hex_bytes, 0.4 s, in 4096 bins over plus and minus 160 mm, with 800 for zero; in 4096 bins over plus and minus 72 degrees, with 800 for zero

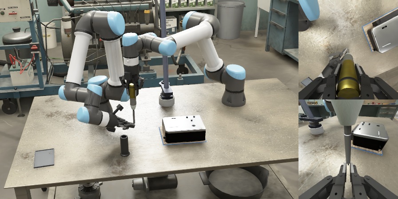R -126 971 1753, 79 45 41, 46 0 -89, 8. L -105 782 1766, 1 100 -1, 93 -1 -37, 37. Camera 1045, -1 43 90, 100 3 0

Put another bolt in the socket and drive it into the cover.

7FD8047ED800800800E4F81381D757800800800AF3
